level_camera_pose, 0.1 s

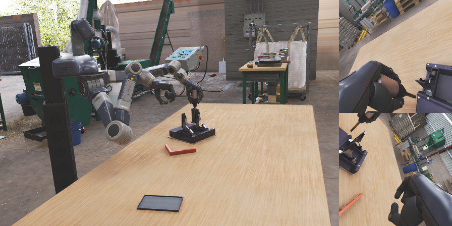R -19 318 1506, 32 93 -20, 85 -18 50, 2, tips 17 34 106, 19 60 108, 7 43 74, -10 40 66, -21 39 59. L 128 391 1890, 0 100 1, -100 0 -6, 27, tips 13 -23 124, 23 -65 126, 6 -65 125, -10 -43 56, -22 -42 51. Base. Camera 580, -1 23 97, 100 6 0
R495580627532593480585482550002t500500500i500500500m500500500r500500500l500500500 L532598722500600501400500494027t500500500i500500500m500500500r500500500l500500500 B500500500

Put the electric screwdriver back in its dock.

R495580627532593480585481550002t500501499i500499500 L532598722500600501400500494012t502477494i498513496m500509496
